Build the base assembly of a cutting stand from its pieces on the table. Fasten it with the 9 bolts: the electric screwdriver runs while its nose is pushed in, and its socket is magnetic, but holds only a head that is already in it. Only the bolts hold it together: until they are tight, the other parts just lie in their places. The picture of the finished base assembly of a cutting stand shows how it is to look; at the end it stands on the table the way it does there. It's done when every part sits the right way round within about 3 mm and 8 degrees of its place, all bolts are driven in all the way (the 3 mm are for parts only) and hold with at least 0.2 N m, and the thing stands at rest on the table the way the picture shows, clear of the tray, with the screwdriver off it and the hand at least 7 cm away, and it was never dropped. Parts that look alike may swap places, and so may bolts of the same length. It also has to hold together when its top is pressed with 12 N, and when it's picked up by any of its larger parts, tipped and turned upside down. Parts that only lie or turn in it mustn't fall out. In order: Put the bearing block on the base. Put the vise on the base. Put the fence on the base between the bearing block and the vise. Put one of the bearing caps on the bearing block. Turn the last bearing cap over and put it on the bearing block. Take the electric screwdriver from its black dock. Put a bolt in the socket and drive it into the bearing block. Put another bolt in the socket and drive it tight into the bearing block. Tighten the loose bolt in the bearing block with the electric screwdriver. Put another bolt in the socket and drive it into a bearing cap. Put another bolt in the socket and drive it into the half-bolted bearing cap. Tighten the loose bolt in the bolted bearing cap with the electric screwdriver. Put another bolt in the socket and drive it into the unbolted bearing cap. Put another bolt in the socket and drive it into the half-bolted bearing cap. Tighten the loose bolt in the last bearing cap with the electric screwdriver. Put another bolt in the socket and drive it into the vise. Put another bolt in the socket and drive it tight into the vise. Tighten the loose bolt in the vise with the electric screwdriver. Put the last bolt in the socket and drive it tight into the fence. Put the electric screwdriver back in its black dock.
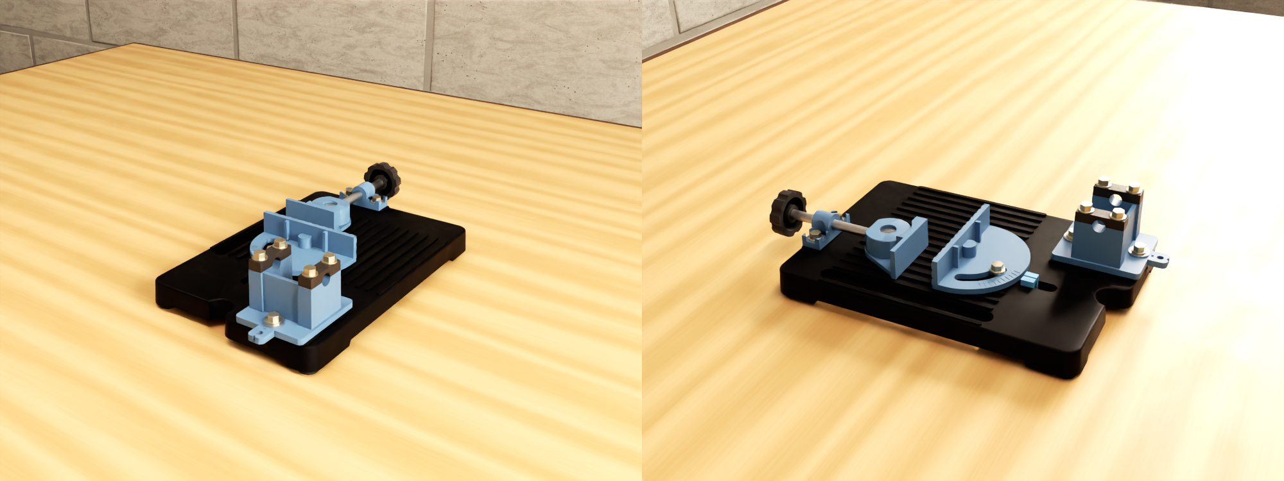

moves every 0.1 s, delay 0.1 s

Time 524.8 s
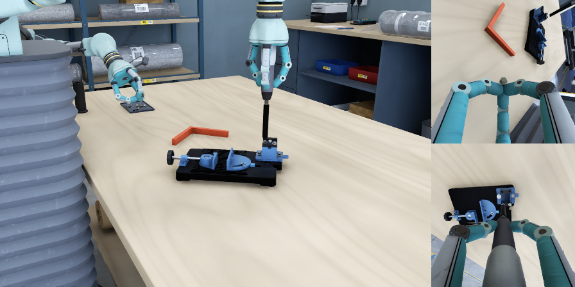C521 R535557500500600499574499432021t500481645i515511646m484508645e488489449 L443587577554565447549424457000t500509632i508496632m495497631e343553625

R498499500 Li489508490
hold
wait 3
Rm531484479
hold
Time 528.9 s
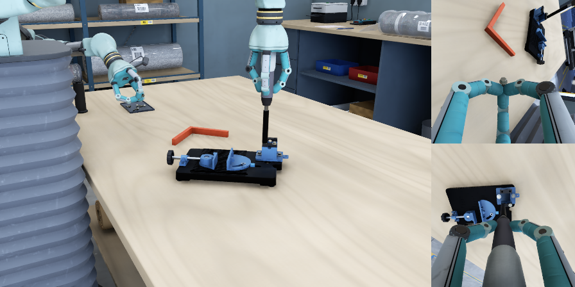C521 R535559500500600499574499432021t500481645i516511646m484508646e488489448 L443587577554565447549424457000t500509632i508496632m495497631e343553625

R498489500
R499497500
R499501499 Li489507490
R499502499
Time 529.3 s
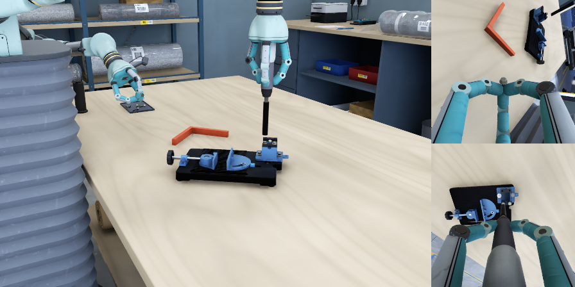C521 R535555500500600499574499432021t500481645i516511646m484508646e488488448 L443587577554565447549424456000t500509632i508496632m495497631e343553625

R499502499
R499501499m530483478
R498501499
hold
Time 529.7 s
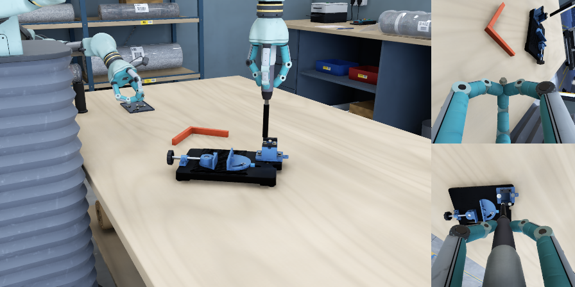C521 R535557500500600499574499432021t500481645i516511646m484508646e488489448 L443587576554565447549424457000t500509632i508496632m495497631e343553625

hold
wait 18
R499498499
R499501499
R499503499
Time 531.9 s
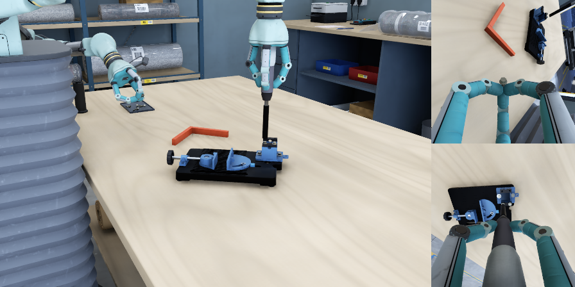C521 R535558500500600499574499432021t500481645i516511646m484508646e488489448 L443587577554565447549424457000t500509632i508496632m495497631e343553625

R498504499t501524487
R498504499t501524487
R498504499t501524487
R499504499t501524487 Li489508490
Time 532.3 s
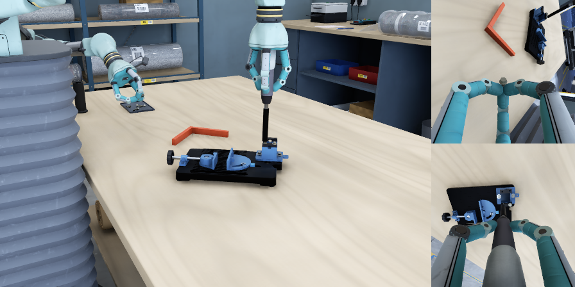C521 R535560500500600499574499432021t500481645i516511646m484508646e488491448 L443587577554565447549424457000t500509632i508496632m495497631e343553625

R499503499t501524487
R499502499t501524487
Rt501524487
R499502499t501524487
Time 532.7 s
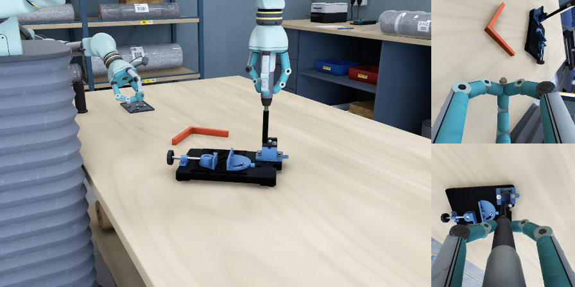C521 R535561500500600499574499432021t500481645i516511646m484508646e488492448 L443587577554565447548424456000t500509632i508496632m495497631e343553625

R499502499t501524487
Rt501524487
Rt501524487
Rt501524487
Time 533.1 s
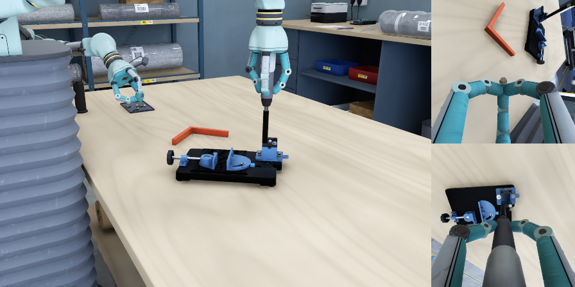C521 R535561500500600499574499432021t500481645i516511646m484508646e488492448 L443587577554565447549424457000t500509632i508496632m495497631e343553625

Rt501524487
Rt501524487
Rt501524487
R499505499t501524487
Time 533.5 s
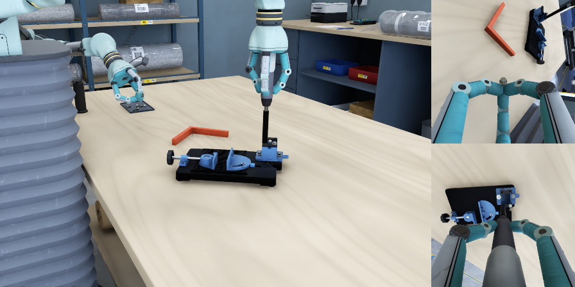C521 R535561500500600499574499432021t500481645i516511646m484508646e488492448 L443587577554565447549424457000t500509632i508496632m495497631e343553625

R499510499t501524487
R499517499t501524487
R499523499t501524487i470481478
R499526498i471481478
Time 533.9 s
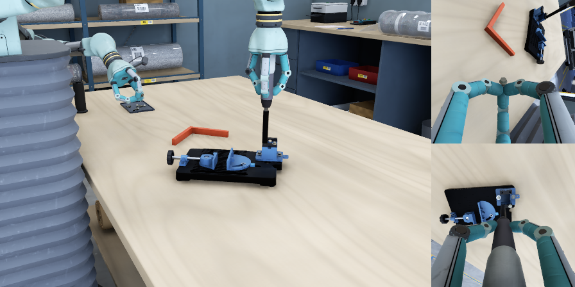C521 R535562500501600499574499432021t500481645i515511645m484508646e488493448 L443587576554565447548424456000t500509632i508496632m495497631e343553625

R499526498
R500526498
hold
hold
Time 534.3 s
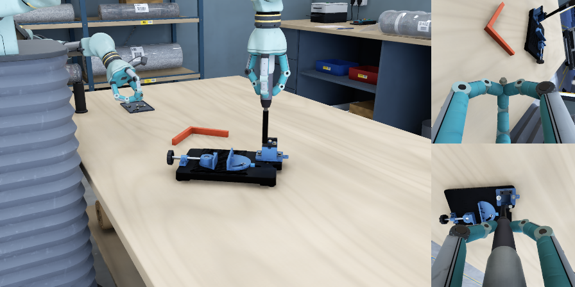C521 R535562500501600500574499432021t500481645i516511645m484509645e488493449 L442587576554565446548424457000t500509632i508496632m495497631e344554625

hold
hold
hold
hold
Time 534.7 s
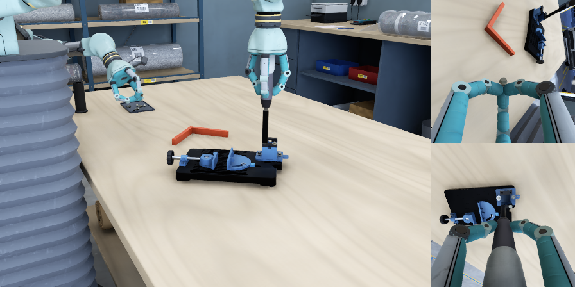C521 R535562500501600499573499432021t500481645i516511645m484509645e488493450 L443587576554565447548424457000t500509632i508496632m495497631e344554625

hold
hold
hold
hold
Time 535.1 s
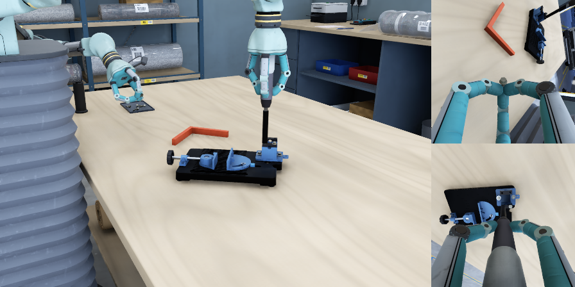C521 R535562500501600499573499432021t500481645i516511645m484509645e488493450 L443587577554565447548424457000t500509632i508496632m495497631e344554625

hold
hold
hold
hold
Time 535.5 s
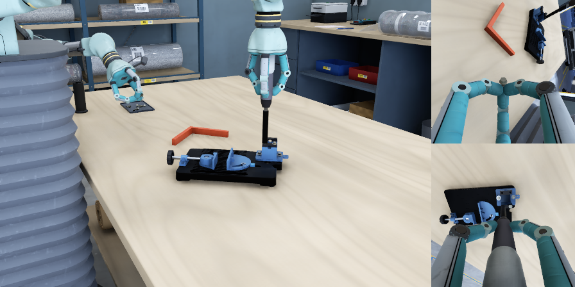C521 R535562500501600499573499432021t500481645i516511645m484509645e488493450 L443587577554565447548424457000t500509632i508496632m495497631e344554625

hold
hold
hold
hold
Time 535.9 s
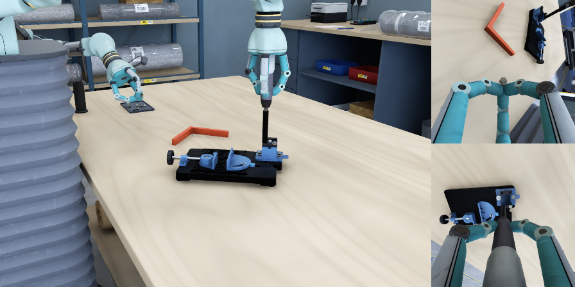C521 R535562500501600499573499432021t500481645i516511645m484509645e488493450 L443587577554565447548424457000t500509632i508496632m495497631e344554625

hold
hold
hold
hold
